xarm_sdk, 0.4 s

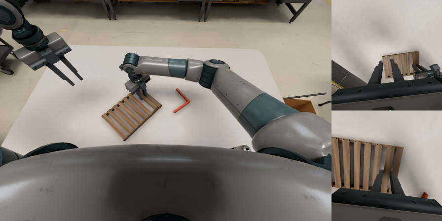R 505 155 65, 0 -1 -100, 75 -67 0, 24. L 443 401 292, 0 0 -100, 75 -66 0, 28. Base. Camera 116 6 708, 42 1 -91, 2 -100 0
right.set_servo_cartesian([505.2, 155.2, 64.5, 179.9, 0.4, 48.2])
right.set_gripper_position(161)
left.set_servo_cartesian([443.0, 401.4, 292.4, -180.0, 0.1, 48.6])
left.set_gripper_position(188)
base.move(0.0, 0.0, 0.0)

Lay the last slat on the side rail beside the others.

right.set_servo_cartesian([503.1, 160.1, 54.7, 180.0, 0.0, 48.2])
right.set_gripper_position(148)
left.set_servo_cartesian([443.1, 400.4, 292.7, -179.9, 0.1, 48.6])
base.move(-0.1, 0.0, 0.0)
